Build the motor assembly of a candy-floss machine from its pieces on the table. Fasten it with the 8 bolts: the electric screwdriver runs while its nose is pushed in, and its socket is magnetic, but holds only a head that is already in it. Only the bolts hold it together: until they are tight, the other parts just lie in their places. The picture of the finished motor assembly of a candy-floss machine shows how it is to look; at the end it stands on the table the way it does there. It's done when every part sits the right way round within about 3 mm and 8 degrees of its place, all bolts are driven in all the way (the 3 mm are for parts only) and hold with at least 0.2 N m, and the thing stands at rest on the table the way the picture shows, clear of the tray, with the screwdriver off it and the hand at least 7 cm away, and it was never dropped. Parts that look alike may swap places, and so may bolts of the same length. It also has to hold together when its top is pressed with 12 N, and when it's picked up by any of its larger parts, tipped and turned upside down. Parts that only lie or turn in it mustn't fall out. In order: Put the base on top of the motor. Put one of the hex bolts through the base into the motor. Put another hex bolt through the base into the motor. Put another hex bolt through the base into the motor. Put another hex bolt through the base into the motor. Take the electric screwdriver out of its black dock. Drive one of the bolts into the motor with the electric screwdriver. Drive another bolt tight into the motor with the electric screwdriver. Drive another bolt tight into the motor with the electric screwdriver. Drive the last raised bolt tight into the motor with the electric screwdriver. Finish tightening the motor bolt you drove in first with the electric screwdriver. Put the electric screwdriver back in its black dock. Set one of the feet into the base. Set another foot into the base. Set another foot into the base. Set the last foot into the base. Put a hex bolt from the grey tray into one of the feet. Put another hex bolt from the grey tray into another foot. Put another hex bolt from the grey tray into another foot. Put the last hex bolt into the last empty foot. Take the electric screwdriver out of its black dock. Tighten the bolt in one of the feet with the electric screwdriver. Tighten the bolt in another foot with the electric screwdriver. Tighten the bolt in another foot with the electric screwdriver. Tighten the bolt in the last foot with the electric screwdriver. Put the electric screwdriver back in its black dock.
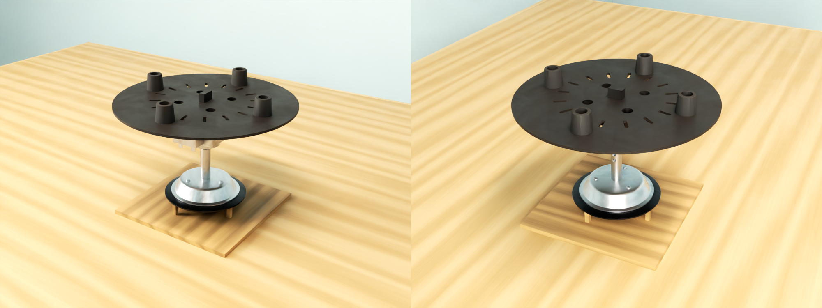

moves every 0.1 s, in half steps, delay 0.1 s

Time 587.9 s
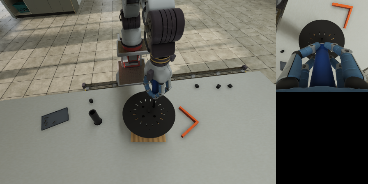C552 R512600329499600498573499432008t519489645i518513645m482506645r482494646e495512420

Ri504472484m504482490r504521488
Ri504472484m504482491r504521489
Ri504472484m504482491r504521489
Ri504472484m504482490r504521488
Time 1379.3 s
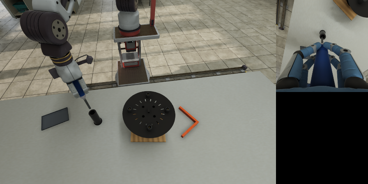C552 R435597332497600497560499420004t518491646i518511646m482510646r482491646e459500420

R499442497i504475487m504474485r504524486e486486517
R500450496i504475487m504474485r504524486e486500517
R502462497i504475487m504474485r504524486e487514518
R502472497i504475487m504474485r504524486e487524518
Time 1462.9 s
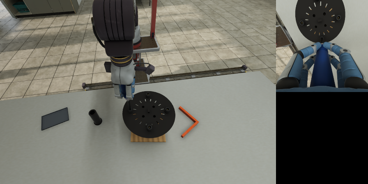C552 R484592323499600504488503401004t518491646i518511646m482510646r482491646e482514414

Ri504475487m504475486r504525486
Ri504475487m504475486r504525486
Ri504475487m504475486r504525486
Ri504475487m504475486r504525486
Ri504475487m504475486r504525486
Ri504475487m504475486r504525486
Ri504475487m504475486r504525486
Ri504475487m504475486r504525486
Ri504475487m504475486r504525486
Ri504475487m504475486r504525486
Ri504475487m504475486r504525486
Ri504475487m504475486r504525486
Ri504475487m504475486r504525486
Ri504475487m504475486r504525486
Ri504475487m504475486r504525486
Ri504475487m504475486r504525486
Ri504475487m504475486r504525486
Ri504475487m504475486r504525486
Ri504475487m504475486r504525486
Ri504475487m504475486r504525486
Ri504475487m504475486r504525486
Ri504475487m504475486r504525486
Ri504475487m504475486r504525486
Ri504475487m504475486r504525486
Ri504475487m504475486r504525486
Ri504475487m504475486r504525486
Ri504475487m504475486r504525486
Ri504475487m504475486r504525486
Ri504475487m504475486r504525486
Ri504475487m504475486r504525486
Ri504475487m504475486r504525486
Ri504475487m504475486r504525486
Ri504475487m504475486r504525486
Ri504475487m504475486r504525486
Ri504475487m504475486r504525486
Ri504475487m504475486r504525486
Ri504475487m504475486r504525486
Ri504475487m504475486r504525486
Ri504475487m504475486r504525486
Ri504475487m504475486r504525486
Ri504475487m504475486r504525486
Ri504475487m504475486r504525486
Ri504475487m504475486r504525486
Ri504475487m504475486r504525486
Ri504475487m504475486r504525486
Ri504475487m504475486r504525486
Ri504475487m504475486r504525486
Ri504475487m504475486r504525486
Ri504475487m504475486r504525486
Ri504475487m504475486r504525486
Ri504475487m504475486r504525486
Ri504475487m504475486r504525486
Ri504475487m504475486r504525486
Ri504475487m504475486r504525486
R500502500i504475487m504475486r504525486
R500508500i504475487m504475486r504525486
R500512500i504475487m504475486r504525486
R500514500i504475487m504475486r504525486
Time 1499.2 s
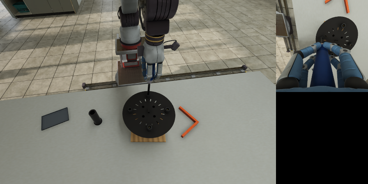C552 R507591344496600501523502403004t518491646i518510646m482510646r482491646e492501432

Ri504474485m504475486r504524486
Ri504474485m504475486r504524486
Ri504474486m504475486r504524487
Ri504474486m504475486r504524487
Ri504474485m504475486r504524486
Ri504474485m504475486r505524486
Ri504474485m504475486r505524486
R500498500500510500500i505474485m504475486r505524486
R503500499500524500500i505474485m504475486r505524486
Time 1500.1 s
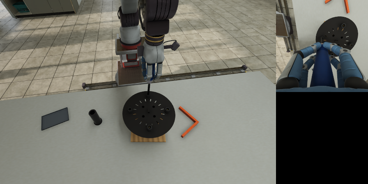C552 R507591344496600502520502402004t518491646i518510646m482510646r482491646e492501432

R503500499500534500500i505474485m504475486r505524486
R502502501499536502500i505474486m504475486r505524487
R501502503500536500500i505474486m505475486r505524487
R499500502500538500500i505474485m505475486r505524486
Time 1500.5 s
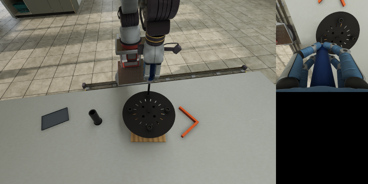C552 R508591344496600502494502400004t518491646i518511646m482510646r482491646e492501431

R498500499500538500500i505474485m505475486r505524487
R498500499500536500500i505474485m505475486r505524487
R499500497500536500500i505474485m505475486r505524486
R501500498500536500500i505474485m505475486r505524486
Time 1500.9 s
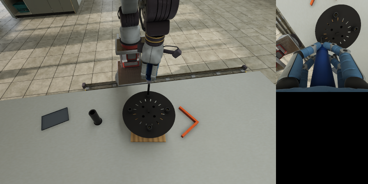C552 R507591344496600503466502406004t518491646i518510646m482510646r482491646e492501431

R501500498500536500500i505474485m505475486r505524486
R503500499499536502500i505474485m505475486r505524487
R503500499499538502500i505474485m505475486r505524486
R502500501500538500500i505474485m505475486r505524486
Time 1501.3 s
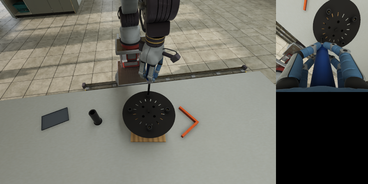C552 R508592344496600504441501419004t518491646i518511646m482510646r482491646e492502430

R501500503500536500500i505474485m505475486r505524487
R501502503500536500500i505474485m505475486r505524487
R500502500500526500500i505474485m505475486r505524487
R500500500500512500500i505474485m505475486r505524487
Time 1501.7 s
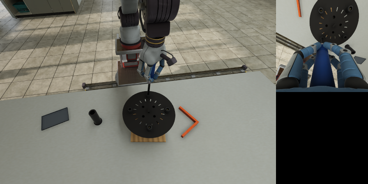C552 R508592344496600504423500436004t519491646i518511646m482510646r482491646e492502430

Ri505474485m505475486r505524487
Ri505474485m505475486r505524487
Ri505474485m505475486r505524487
Ri505474485m505475486r505524487
Ri505474485m505475486r505524487
Ri505474485m505475486r505524487
Ri505474485m505475486r505524487
Ri505474485m505475486r505524487
Ri505474485m505475486r505524487
Ri505474485m505475486r505524487
Ri505474485m505475486r505524487
Ri505474485m505475486r505524487
Ri505474485m505475486r505524487
Ri505474485m505475486r505524487
Ri505474485m505475486r505524487
Ri505474485m505475486r505524487
Ri505474485m505475486r505524487
Ri505474485m505475486r505524487
Ri505474485m505475486r505524487
Ri505474485m505475486r505524487
Ri505474485m505475486r505524487
Ri505474485m505475486r505524487
Ri505474485m505475486r505524487
Ri505474485m505475486r505524487
Ri505474485m505475486r505524487
Ri505474485m505475486r505524487
Ri505474485m505475486r505524487
Ri505474485m505475486r505524487
Ri505474485m505475486r505524487
Ri505474485m505475486r505524487
Ri505474485m505475486r505524487
Ri505474485m505475486r505524487
Ri505474485m505475486r505524487
Ri505474485m505475486r505524487
Ri505474485m505475486r505524487
Ri505474485m505475486r505524487
Ri505474485m505475486r505524487
Ri505474485m505475486r505524487
Ri505474485m505475486r505524487
Ri505474485m505475486r505524487
Ri505474485m505475486r505524487
Ri505474485m505475486r505524487
Ri505474485m505475486r505524487
Ri505474485m505475486r505524487
Ri505474485m505475486r505524487
Ri505474485m505475486r505524487
Ri505474485m505475486r505524487
Ri505474485m505475486r505524487
Ri505474485m505475486r505524487
Ri505474485m505475486r505524487
Ri505474485m505475486r505524487
Ri505474485m505475486r505524487
Ri505474485m505475486r505524487
Ri505474485m505475486r505524487
Ri505474485m505475486r505524487
Ri505474485m505475486r505524487
Ri505474485m505475486r505524487
Ri505474485m505475486r505524487
Ri505474485m505475486r505524487
Ri505474485m505475486r505524487
Ri505474485m505475486r505524487
Ri505474485m505475486r505524487
Ri505474485m505475486r505524487
Ri505474485m505475486r505524487
Ri505474485m505475486r505524487
Ri505474485m505475486r505524487
Ri505474485m505475486r505524487
Ri505474485m505475486r505524487
Ri505474485m505475486r505524487
Ri505474485m505475486r505524487
Ri505474485m505475486r505524487
Ri505474485m505475486r505524487
Ri505474485m505475486r505524487
Ri505474485m505475486r505524487
Ri505474485m505475486r505524487
Ri505474485m505475486r505524487
Ri505474485m505475486r505524487
Ri505474485m505475486r505524487
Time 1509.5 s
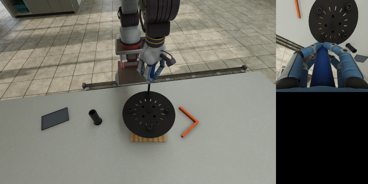C552 R508592344496600504422500437004t519491646i518511646m482510646r482491646e492502430

Ri505474485m505475486r505524487
Ri505474485m505475486r505524487
Ri505474485m505475486r505524487
Ri505474485m505475486r505524487
Ri505474485m505475486r505524487
Ri505474485m505475486r505524487
Ri505474485m505475486r505524487
Ri505474485m505475486r505524487
Ri505474485m505475486r505524487
Ri505474485m505475486r505524487
Ri505474485m505475486r505524487
Ri505474485m505475486r505524487
Ri505474485m505475486r505524487
Ri505474485m505475486r505524487
Ri505474485m505475486r505524487
Ri505474485m505475486r505524487
Ri505474485m505475486r505524487
Ri505474485m505475486r505524487
Ri505474485m505475486r505524487
Ri505474485m505475486r505524487
Ri505474485m505475486r505524487
Ri505474485m505475486r505524487
Ri505474485m505475486r505524487
Ri505474485m505475486r505524487
Ri505474485m505475486r505524487
Ri505474485m505475486r505524487
Ri505474485m505475486r505524487
Ri505474485m505475486r505524487
Ri505474485m505475486r505524487
Ri505474485m505475486r505524487
Ri505474485m505475486r505524487
Ri505474485m505475486r505524487
Ri505474485m505475486r505524487
Ri505474485m505475486r505524487
Ri505474485m505475486r505524487
Ri505474485m505475486r505524487
Ri505474485m505475486r505524487
Ri505474485m505475486r505524487
Ri505474485m505475486r505524487
Ri505474485m505475486r505524487
Ri505474485m505475486r505524487
Ri505474485m505475486r505524487
Ri505474485m505475486r505524487
Ri505474485m505475486r505524487
Ri505474485m505475486r505524487
Ri505474485m505475486r505524487
Ri505474485m505475486r505524487
Ri505474485m505475486r505524487
Ri505474485m505475486r505524487
Ri505474485m505475486r505524487
Ri505474485m505475486r505524487
Ri505474485m505475486r505524487
Ri505474485m505475486r505524487
Ri505474485m505475486r505524487
Ri505474485m505475486r505524487
Ri505474485m505475486r505524487
Ri505474485m505475486r505524487
Ri505474485m505475486r505524487
Ri505474485m505475486r505524487
Ri505474485m505475486r505524487
Ri505474485m505475486r506524487
Ri505474485m505475486r506524487
Ri505474485m505475486r506524487
Ri505474485m505475486r506524487
Ri505474485m505475486r506524487
Ri505473485m505475486r506524487
Ri505473485m505475486r506524487
Ri505474485m506475486r506524487
Ri505474485m506475486r506524487
Ri506474485m506475486r506524487
Ri506473485m506475486r506524487
Ri506473485m506475486r506524487
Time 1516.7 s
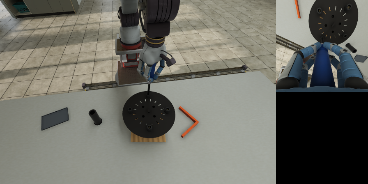C552 R508592344496600504422500437004t519491646i518510646m482510646r482491646e492502430

Ri506473485m506475486r506524487
Ri506474485m506475486r506524487
Ri506474485m506475486r506524487
Ri506473485m506475486r506524487
Ri506473485m506475486r506524487
Ri506473485m506475486r506524487
Ri506473485m506475486r506524487
Ri506473485m506475486r506524487
Ri506473485m506475486r506524487
Ri506473485m506475486r506524487
Ri506473485m506475486r506524487
Ri506473485m506475486r506524487
Ri506473485m506475486r506524487
Ri506473485m506475486r506524487
Ri506473485m506475486r506524487
Ri506473485m506475486r506524487
Ri506473485m506475486r506524487
Ri506473485m506475486r506524487
Ri506473485m506475486r506524487
Ri506473485m506475486r506524487
Ri506473485m506475486r506524487
Ri506473485m506475486r506524487
Ri506473485m506475486r506524487
Ri506473485m506475486r506524487
Ri506473485m506475486r506524487
Ri506473485m506475486r506524487
Ri506473484m506475486r506524486
Ri506473484m506475486r506524486
Ri506473485m506475486r506524487
Ri506473485m506475486r506524487
Ri506473485m506475486r506524487
Ri506473484m506475486r506524486
Ri506473484m506475486r506524486
Ri506473485m506475486r506524487
Ri506473485m506475486r506524487
Ri506473485m506475486r506524487
Ri506473484m506475486r506524486
Ri506473484m506475486r506524486
Ri506473484m506475485r506524486
Ri506473485m506475486r506524487
Ri506473485m506475486r506524487
Ri506473484m506475486r506524486
Ri506473484m506475486r506524486
Ri506473484m506475486r506524486
Ri506473484m506475486r506524486
Ri506473484m506475486r506524486
Ri506473484m506475486r506524486
Ri506473484m506475486r506524486
Ri506473484m506475486r506524486
Ri506473484m506475486r506524486
Ri506473484m506475486r506524486
Ri506473484m506475486r506524486
Ri506473484m506475486r506524486
Ri506473484m506475486r506524486
R500502500i506473484m506475486r506524486
R500504500i506473484m506475486r506524486
R500508500501500498500i506473485m506475486r506524487
Ri506473485m506475486r506524487
R500508500i506473484m506475486r506524486
Ri506473484m506475486r506524486
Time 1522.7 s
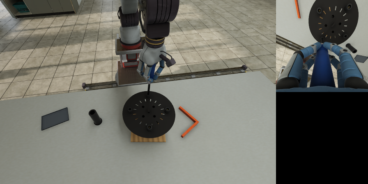C552 R508592344497600504422500437004t519491646i518511646m482510646r482491646e492502430

R501508503i506473485m506475486r506524487
R501508503i506473485m506475486r506524487
R500510500i506473485m506475486r506524487
Ri506473484m506475486r506524486
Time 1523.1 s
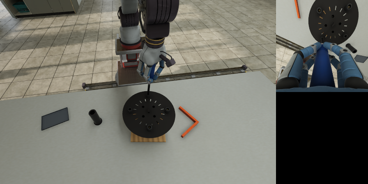C552 R508592344496600504422500437004t519491646i518511646m482510646r482491646e492502430

Ri506473484m506475486r506524486
R502508501i506473485m506475486r506524487
Ri506473485m506475486r506524487
R502510501i506473485m506475486r506524487
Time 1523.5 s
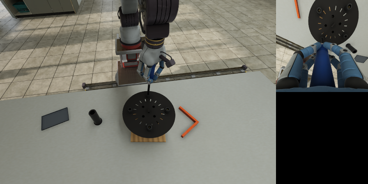C552 R508593344496600504422500437004t519491646i518511646m482510646r482491646e492502430

Ri506473485m506475486r506524487
Ri506473485m506475486r506524487
Ri506473485m506475486r506524487
R500510500i506473485m506475486r506524487
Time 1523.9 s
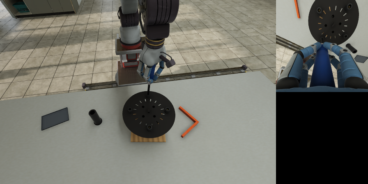C552 R508593344496600504422500437004t519491646i518511646m482510646r482491646e492502430

Ri506473485m506475486r506524487
Ri506473485m506475486r506524487
Ri506473485m506475486r506524487
R502510501i506473485m506475486r506524487
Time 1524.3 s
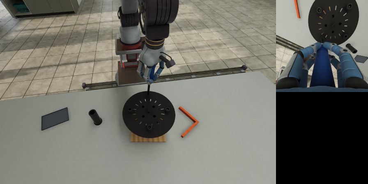C552 R508593344496600504422500437003t519491646i518510646m482510646r482491646e492502430

Ri506473485m506475486r506524487
Ri506473485m506475486r506524487
Ri506473485m506475486r506524487
Ri506473485m506475486r506524487
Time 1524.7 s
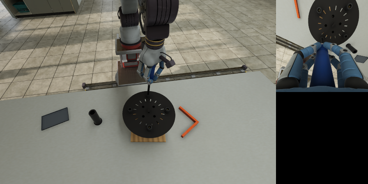C552 R508593344496600504422500437003t519491646i518511646m482510646r482491646e492502430

R500510500i506473485m506475486r506524487
Ri506473485m506475486r506524487
Ri506473485m506475486r506524487
Ri506473485m506475486r506524487
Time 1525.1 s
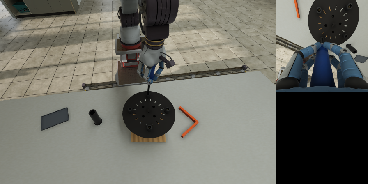C552 R508594344496600504422500437003t519491646i518510646m482510646r482491646e492502430

Ri506473485m506475486r506524487
R502510501i506473484m506475486r506524486
Ri506473484m506475486r506524486
Ri506473485m506475486r506524487
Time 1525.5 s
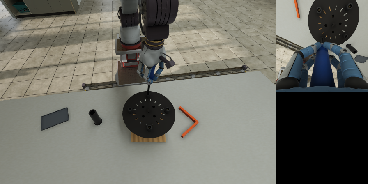C552 R508594344496600504422500437003t519491646i518511646m482510646r482491645e492502430

Ri506473485m506475486r506524487
Ri506473485m506475486r506524487
Ri506473485m506475486r506524487
Ri506473485m506475486r506524487
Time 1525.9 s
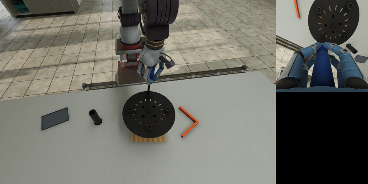C552 R508594344496600504422500437003t519491646i518510646m482510646r482491646e492502430

Ri506473485m506475486r506524487
Ri506473485m506475486r506524487
Ri506473485m506475486r506524487
Ri506473485m506475486r506524487
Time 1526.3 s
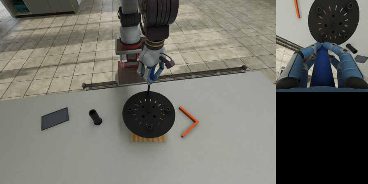C552 R508594344496600504422500437003t519491646i518510646m482510646r482491646e492502430

Ri506473484m506475486r506524486
Ri506473484m506475486r506524486
R500508500i506473485m506475486r506524487
R500510500i506473485m506475486r506524487
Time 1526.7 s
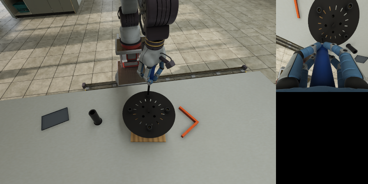C552 R508594344496600504422500437003t519491646i518510646m482510646r482491646e492502430

Ri506473485m506475486r506524487
Ri506473485m506475486r506524487
Ri506473484m506475486r506524486
Ri506473484m506475486r506524486
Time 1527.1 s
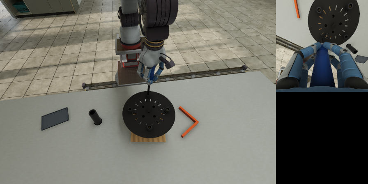C552 R507594344497600504422500437003t519491646i518510646m482510646r482491646e492502430

R502510501i506473485m506475486r506524487
Ri506474485m506475486r506523487
Ri506473485m506475486r506524487
Ri506473485m506475486r506524487
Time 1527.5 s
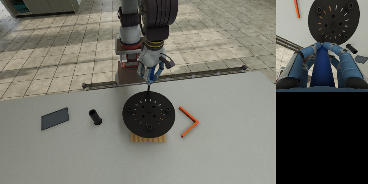C552 R508594344496600504423500437004t519491646i518511646m482510646r482491645e492502430

Ri506473485m506475486r506524487
Ri506473485m506475486r506524487
Ri506473485m506475486r506524487
Ri506473485m506475486r506524487
Ri506473485m506475486r506524487
Ri506473485m506475486r506524487
Ri506473485m506475486r506524487
Ri506473485m506475486r506523487
Ri506473485m506475486r506523487
Ri506473485m506475486r506524487
Ri506473485m506475486r506524487
Ri506473485m506475486r506524487
Ri506473485m506475486r506523487
Ri506473485m506475486r506523487
Ri506473485m506475486r506523487
Ri506473485m506475486r506524487
Ri506473485m506475486r506524487
Ri506473485m506475486r506523487
Ri506473485m506475486r506523487
Ri506473485m506475486r506523487
Ri506473485m506475486r506523487
Ri506473485m506475486r506523487
Ri506473485m506475486r506523487
Ri506473485m506475486r506523487
Ri506473485m506475486r506523487
Ri506473485m506475486r506523487
Ri506473485m506475486r507523487
Ri506473485m506475486r507523487
Ri506473485m506475486r507523487
Ri506473485m506475486r507523487
Ri506473485m506475486r507523487
Ri506473485m506475486r507523487
Ri506473485m506475486r507523487
Ri506473485m506475486r507523487
Ri506473485m506475486r507523487
Ri506473485m506475486r507523487
Ri506473485m506475486r507523487
Ri506473485m507475486r507523487
Ri506473485m507475486r507523487
Ri506473485m507475486r507523487
Ri506473485m507475486r507523487
Ri506473485m507475486r507523487
Ri507473485m507475486r507523487
Ri507473485m507475486r507523487
Ri507473485m507475486r507523487
Ri507473485m507475486r507523487
Ri507473485m507475486r507523487
Ri507473485m507475486r507523487
Ri507473485m507475486r507523487
Ri507473485m507475486r507523487
Ri507473485m507475486r507523487
Ri507473485m507475486r507523487
Ri507473485m507475486r507523487
Ri507473485m507475486r507523487
Ri507473485m507475486r507523487
Ri507473485m507475486r507523487
Ri507473485m507475486r507523487
Ri507473485m507475486r507523487
Ri507473485m507475486r507523487
Ri507473485m507475486r507523487
Ri507473485m507475486r507523487
Ri507473485m507475486r507523487
Ri507473485m507475486r507523487
Ri507473485m507475486r507523487
Ri507473485m507475486r507523487
Ri507473485m507475486r507523487
Ri507473485m507475486r507523487
Ri507473485m507475486r507523487
Ri507473485m507475486r507523487
Ri507473485m507475486r507523487
Ri507473485m507475486r507523487
Ri507473485m507475486r507523487
Ri507473485m507475486r507523487
Ri507473485m507475486r507523487
Ri507473485m507475486r507523487
Ri507473485m507475486r507523487
Ri507473485m507475486r507523487
Ri507473485m507475486r507523487
Ri507473485m507475486r507523487
Ri507473485m507475486r507523487
Ri507473485m507475486r507523487
Ri507473485m507475486r507523487
Ri507473485m507475486r507523487
Ri507473485m507475486r507523487
Ri507473485m507475486r507523487
Ri507473485m507475486r507523487
Ri507473485m507475486r507523487
Ri507473485m507475486r507523487
R500506500i507473485m507475486r507523487
R500488500i507473485m507475486r507523487
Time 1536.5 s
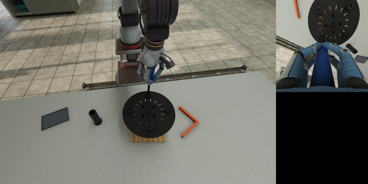C552 R508594344496600504422500437004t519491646i518510646m482510646r482491645e492502430

R502472501i507473485m507475486r507523487
R502466501501494498500i507473484m507475485r507523487
R501466498501488498500i507473484m507475485r507523487
R503478495501478498500i507473484m507475485r507523487
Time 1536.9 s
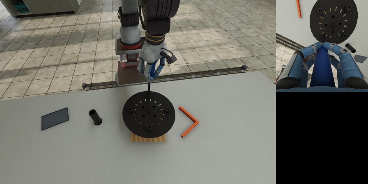C552 R508588344497600504425501433003t519491646i518510646m482510646r482491646e492501431

R508486491499470497500i507473485m507475486r507523487
R512488484499464497500i507473485m507475486r507523487
R514488478498462499500i507473484m507475485r507523487
R520490477500462500500i507473484m507475485r507523487
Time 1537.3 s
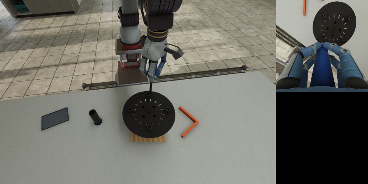C552 R510586341497600503445501417003t519491646i518510646m482510646r482491646e493503429

R524490474500462500500i507473484m507475485r507523487
R526492471498462499500i507473485m507475486r507523487
R527492469499462497500i507473485m507475486r507523487
R527492469499462497500i507473484m507475485r507523487
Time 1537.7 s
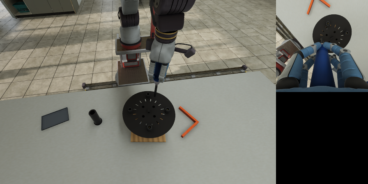C552 R516584335497600502471501404003t519491646i518510646m482510646r482491646e495506424

R527494469500462500500i507473484m507475485r507523487
R525494473500462500500i507473484m507475485r507523487
R523500472498460499500i507473485m507475486r507523487
R518500476498462499500i507473485m507475486r507523487
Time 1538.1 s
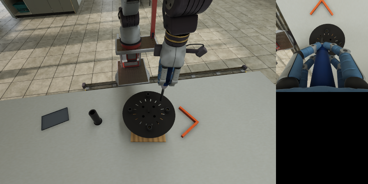C552 R521584328497600501500501400003t519491646i518510646m482510646r482491646e499512419

R516500479498464499500i507473484m507475485r507523487
R513502485498466499500i507473484m507475485r507523487
R510502490500470500500i507473484m507475485r507523487
R506504494500476500500i507473485m507475486r507523487
